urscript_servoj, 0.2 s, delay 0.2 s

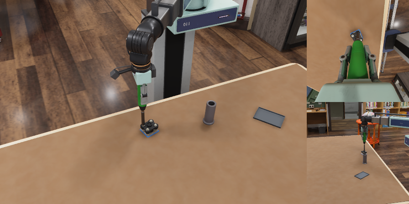R joints 44 89 77 77 1 -89 53, 491 -426 178, -1 1 -100, -99 13 1, 33. Torso joints 685. Base. Camera 1270 -720 879, -69 30 -66, 40 92 0
servoj([0.7723, 1.5546, 0.077, 0.077, 0.0138, -1.5600, 0.9325])
rq_move(168)
set_torso([0.685])
set_base([0.000, 0.000, 0.0000])

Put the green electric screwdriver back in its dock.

servoj([0.7697, 1.5642, 0.077, 0.077, 0.0135, -1.5689, 0.9397])
rq_move(194)
